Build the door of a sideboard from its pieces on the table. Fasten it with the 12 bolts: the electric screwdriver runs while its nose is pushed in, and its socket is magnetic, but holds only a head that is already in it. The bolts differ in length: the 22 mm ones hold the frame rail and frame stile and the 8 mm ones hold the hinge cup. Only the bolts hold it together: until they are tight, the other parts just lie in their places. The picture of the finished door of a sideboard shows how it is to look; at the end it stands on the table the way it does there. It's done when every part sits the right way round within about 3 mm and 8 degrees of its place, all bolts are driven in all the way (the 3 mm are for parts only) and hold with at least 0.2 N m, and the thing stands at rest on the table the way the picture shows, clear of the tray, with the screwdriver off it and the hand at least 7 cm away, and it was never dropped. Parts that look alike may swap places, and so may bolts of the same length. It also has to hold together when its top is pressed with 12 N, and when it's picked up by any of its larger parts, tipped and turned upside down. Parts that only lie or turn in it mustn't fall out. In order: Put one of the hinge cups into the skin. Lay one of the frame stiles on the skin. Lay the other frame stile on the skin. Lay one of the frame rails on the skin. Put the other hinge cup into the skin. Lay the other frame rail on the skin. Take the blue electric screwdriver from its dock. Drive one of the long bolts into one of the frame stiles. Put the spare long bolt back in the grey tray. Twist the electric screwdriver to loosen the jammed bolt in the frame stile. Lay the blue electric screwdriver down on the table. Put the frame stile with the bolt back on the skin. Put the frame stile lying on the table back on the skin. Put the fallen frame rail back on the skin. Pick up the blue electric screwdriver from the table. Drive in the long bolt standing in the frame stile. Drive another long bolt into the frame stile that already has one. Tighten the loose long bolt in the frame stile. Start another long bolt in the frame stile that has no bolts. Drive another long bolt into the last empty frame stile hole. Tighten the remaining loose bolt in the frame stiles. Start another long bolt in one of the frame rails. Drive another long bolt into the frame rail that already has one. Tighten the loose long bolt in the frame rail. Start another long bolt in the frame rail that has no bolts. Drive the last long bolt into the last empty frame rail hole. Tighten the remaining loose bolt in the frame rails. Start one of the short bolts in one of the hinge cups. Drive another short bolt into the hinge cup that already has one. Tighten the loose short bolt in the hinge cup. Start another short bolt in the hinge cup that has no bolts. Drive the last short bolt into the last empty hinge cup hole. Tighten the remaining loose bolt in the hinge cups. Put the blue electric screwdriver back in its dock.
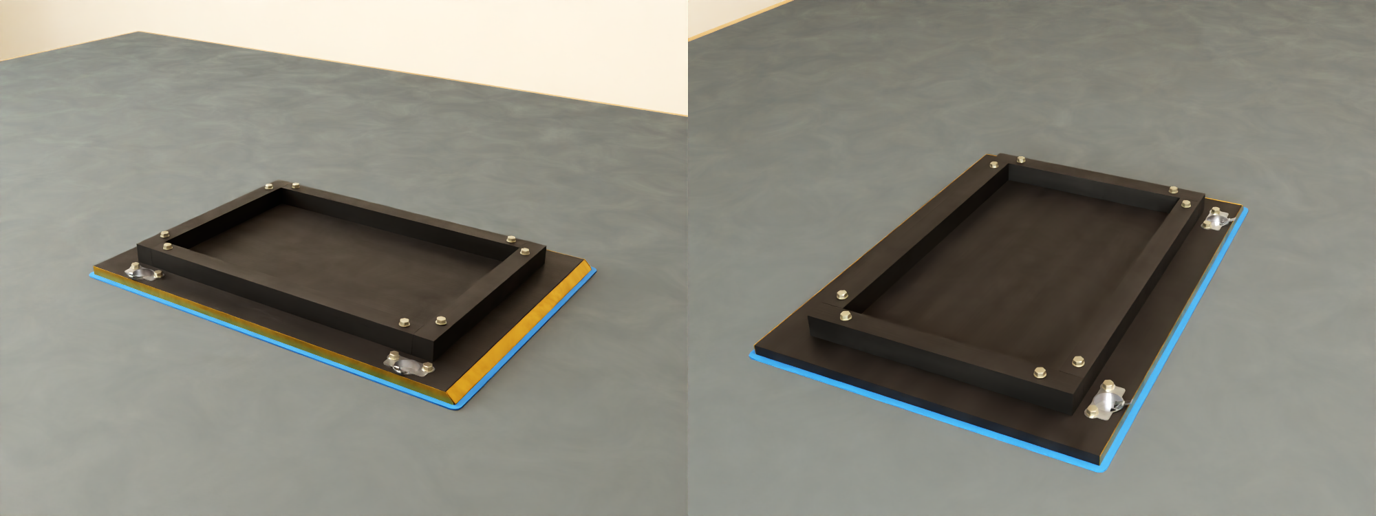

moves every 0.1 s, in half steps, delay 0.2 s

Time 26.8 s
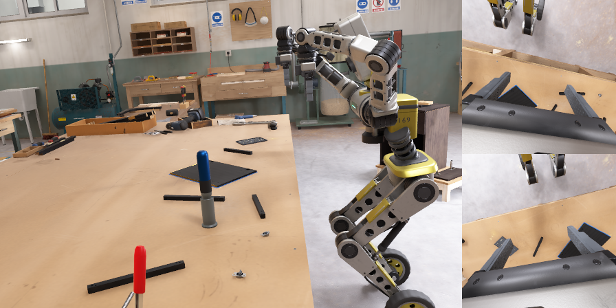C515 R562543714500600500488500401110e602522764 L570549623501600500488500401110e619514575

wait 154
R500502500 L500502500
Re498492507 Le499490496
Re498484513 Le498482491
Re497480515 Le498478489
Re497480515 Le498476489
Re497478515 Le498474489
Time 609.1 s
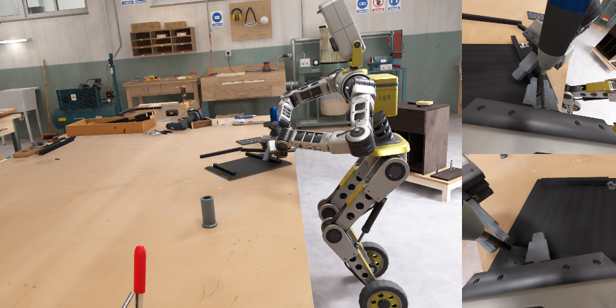C515 R529621678454558433417499556000e574572782 L543612674486551585599499516011e604580579

L486498502504460502500e531538508
L484496503504456502500e557598535
L483494499501446502500
L483494496501456502500
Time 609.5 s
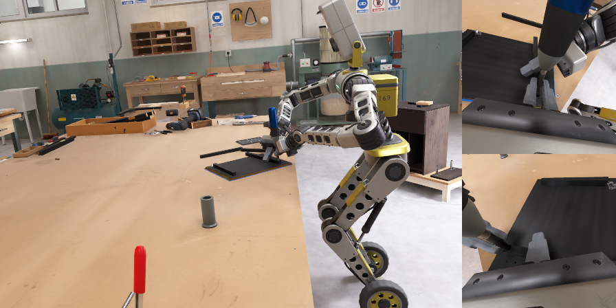C515 R529621678454558433417499556000e573572782 L543612674458551575587499549011e609577576

L485496495501476502500
hold
hold
hold
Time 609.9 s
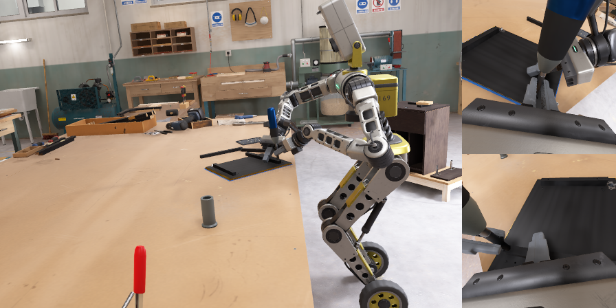C515 R529621678454558433417499556000e573572782 L542611674440552561571499570010e620595585

hold
hold
hold
hold
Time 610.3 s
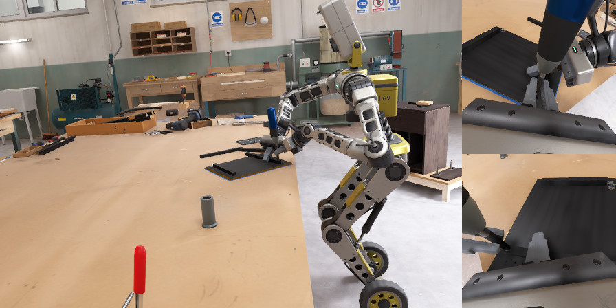C515 R529621678454558433417499556000e573572782 L542611674440552561571499570011e620595585

hold
hold
hold
hold
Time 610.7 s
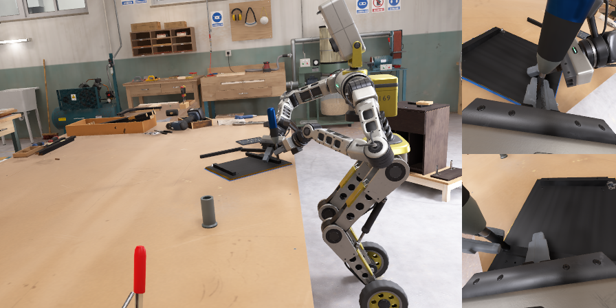C515 R529621678454558433417499556000e573572782 L542611674440551561571499570011e620595585

hold
L488502495500496503500
hold
hold
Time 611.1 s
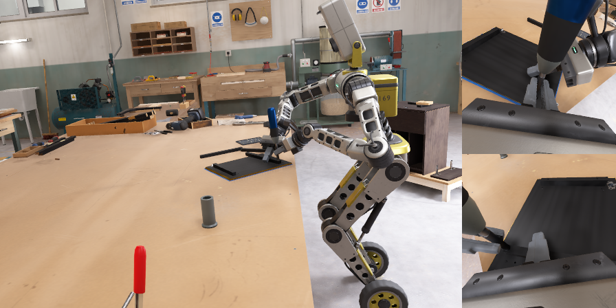C515 R529621678454558433417499556000e573572782 L542611674440551561571499570011e620595585

hold
hold
hold
hold
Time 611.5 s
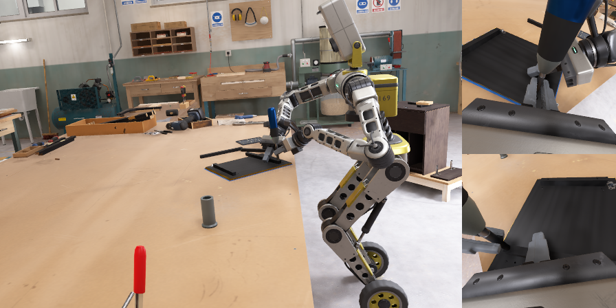C515 R529621678454558433417499556000e573572782 L542611674439551561571500570011e620595585

hold
hold
hold
hold
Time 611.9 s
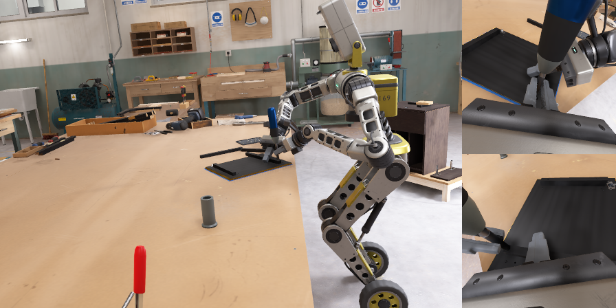C515 R529621678454558433417499556000e573572782 L542611674440551562571499570011e620595585

hold
hold
hold
hold
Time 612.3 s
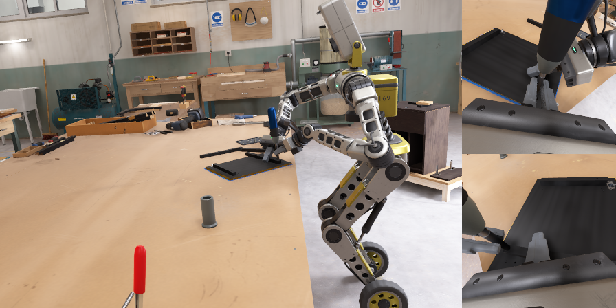C515 R529621678454558433417499556000e573572782 L542611674440551562571500570010e620595585

hold
hold
hold
hold
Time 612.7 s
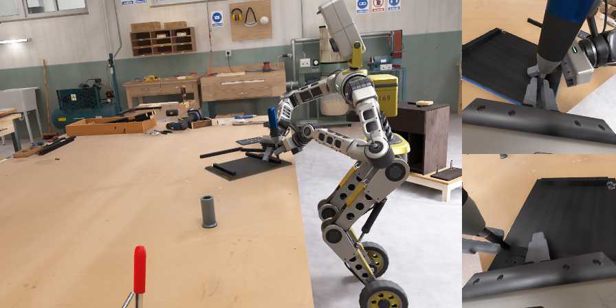C515 R529621678454558433417499556000e573572782 L542611674439551561571500570010e620595585

hold
hold
hold
hold
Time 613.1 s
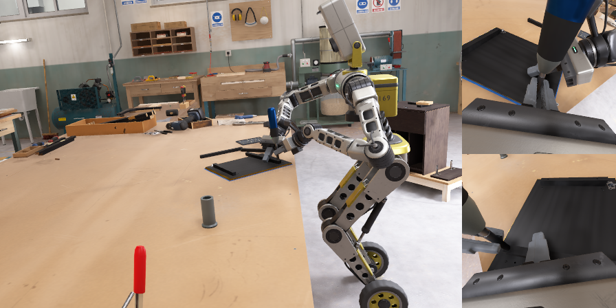C515 R529621678454558433417499556000e573572782 L542611674440551561571500570011e620595585

hold
hold
hold
hold
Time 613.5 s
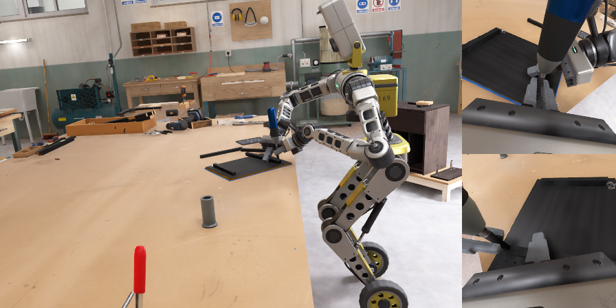C515 R529621678454558433417499556000e573572782 L542611674440551561571499570011e620595585

hold
hold
hold
hold
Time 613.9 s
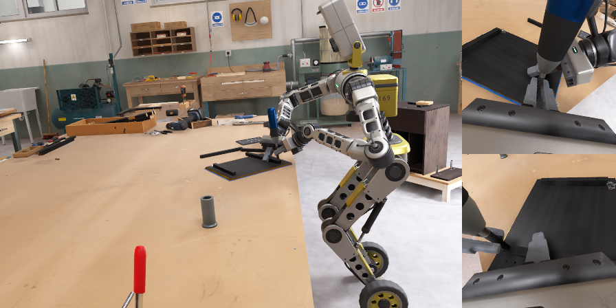C515 R529621678454558433417499556000e573572782 L542611674440551561571500570010e620595585

hold
hold
hold
hold
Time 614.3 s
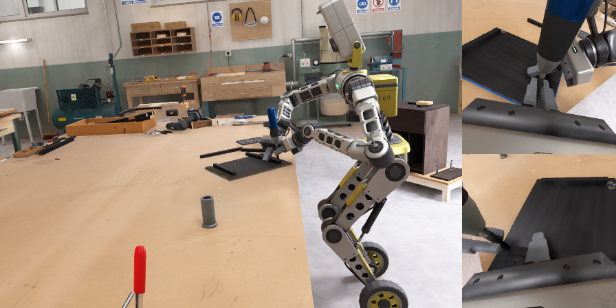C515 R529621678454558433417499556000e573572782 L542611674440551561571500570010e620595585

hold
hold
hold
hold
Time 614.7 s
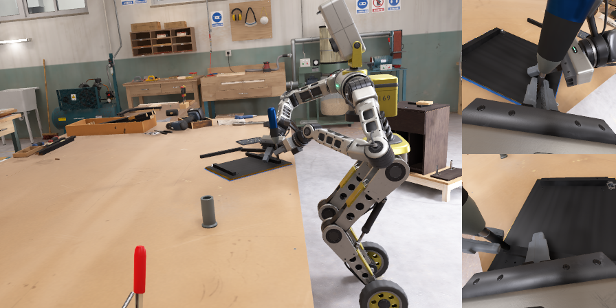C515 R529621678454558433417499556000e573572782 L542611674440551561571499570010e620595585

hold
hold
hold
hold
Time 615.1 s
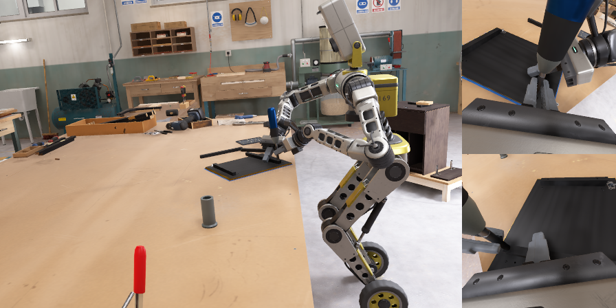C515 R529621678454558433417499556000e573572782 L542611674439551561571500570010e620595585

hold
hold
hold
hold
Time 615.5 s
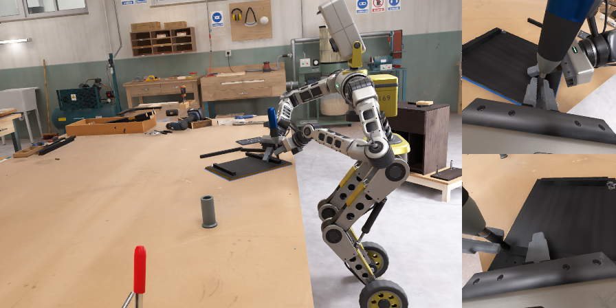C515 R529621678454558433417499556000e573572782 L542611674440551561571500570010e620595585

hold
hold
hold
hold
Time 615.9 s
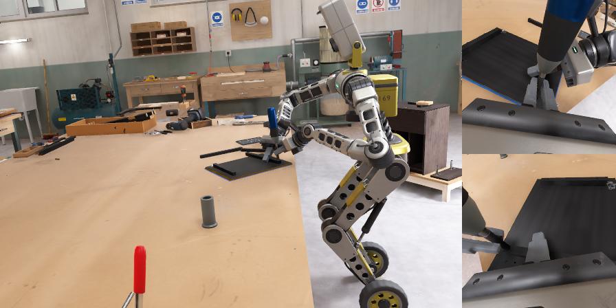C515 R529621678454558433417499556000e573572782 L542611674439551561571500571010e621595585

hold
hold
hold
hold
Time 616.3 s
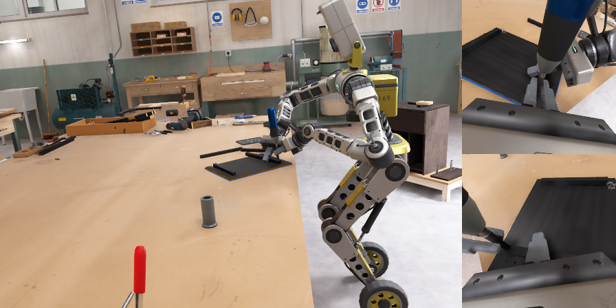C515 R529621678454558433417499556000e573572782 L542611674440551561571500570011e620595585

hold
hold
hold
hold
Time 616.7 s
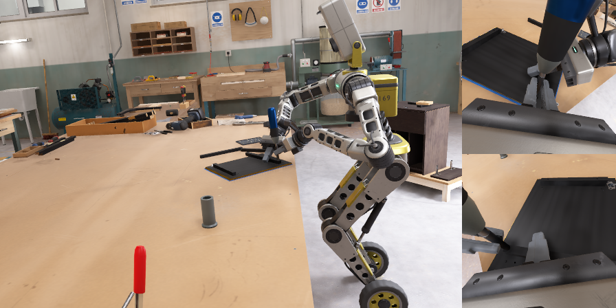C515 R529621678454558433417499556000e573572782 L542611674439551561571500571010e621595585

hold
hold
hold
hold
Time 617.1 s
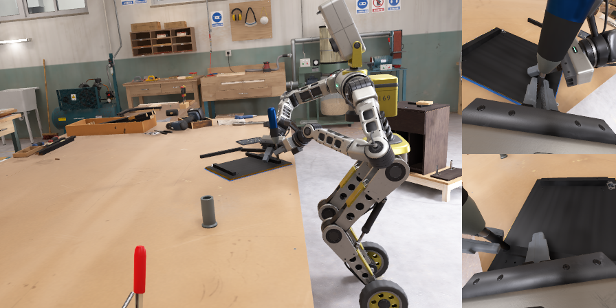C515 R529621678454558433417499556000e573572782 L542611674440551561571500571010e620595585

hold
hold
hold
hold
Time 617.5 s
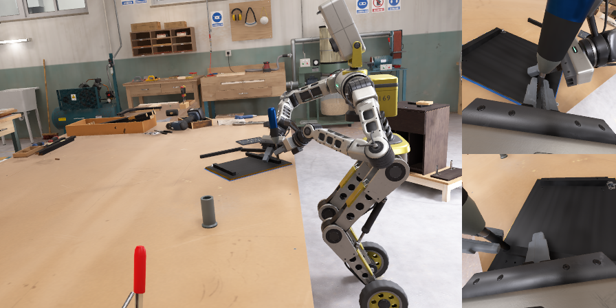C515 R529621678454558433417499556000e573572782 L542611674440551561571500570010e620595585

hold
hold
hold
hold
